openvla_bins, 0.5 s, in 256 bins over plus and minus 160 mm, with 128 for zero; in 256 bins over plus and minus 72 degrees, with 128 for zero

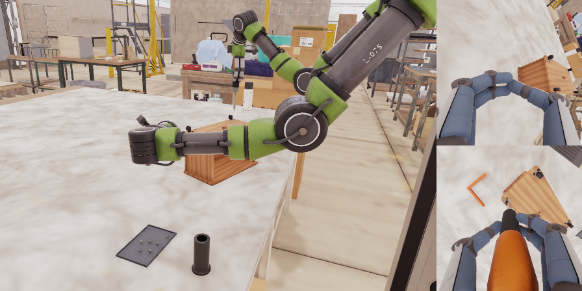R 76 -291 1347, -6 94 33, 20 33 -92, 19, tips 0 -18 145, 12 18 146, -12 17 147. L -176 5 953, -24 24 94, 63 -69 34, 0, tips 0 5 129, 12 -4 131, -12 -4 131. Base. Camera 565, 4 -93 -35

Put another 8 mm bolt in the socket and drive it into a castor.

129 134 130 128 128 128 8 128 128 128 128 128 128 128 128 128 128 128 128 128 128 128 0 128 128 128 128 128 128 128 128 128 128 128 128
